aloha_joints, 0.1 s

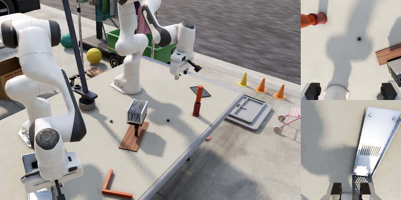R joints -13 12 -16 127 5 54 -7, 499 -604 172, -18 12 -98, -44 -90 -3, 24. L joints 4 -15 10 139 3 56 11, 499 253 308, 0 0 -100, 0 -100 0, 80. Camera 1164 -1007 1012, -48 70 -53, 80 59 6
[0.065, -0.262, 0.167, 2.420, 0.052, 0.979, 0.199, 1.00, -0.228, 0.216, -0.286, 2.211, 0.092, 0.946, -0.127, 0.30]

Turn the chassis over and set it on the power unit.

[0.065, -0.261, 0.167, 2.420, 0.052, 0.980, 0.199, 1.00, -0.280, 0.321, -0.311, 2.149, 0.114, 0.933, -0.172, 0.30]
